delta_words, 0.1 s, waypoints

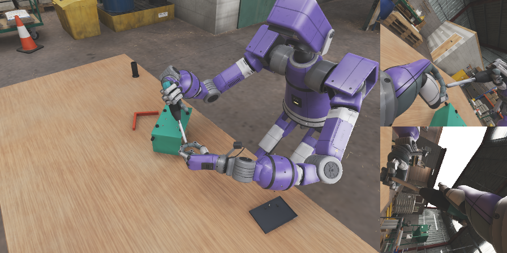R -94 482 672, -50 9 -86, 75 -45 -49, 0, tips 65 96 79, 21 35 80, 5 31 73, -11 24 54. L -19 628 638, -52 6 85, 85 0 52, 0, tips 18 -39 106, 19 -52 108, 7 -45 63, -10 -43 56. Base. Camera 845, 0 65 76, 100 0 0

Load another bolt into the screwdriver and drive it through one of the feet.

R up 1 tipaway 0t500500501i501500494m500501494r500504498 L right 1 down 1t501496498i501505497m500500500r500500501 B500500500
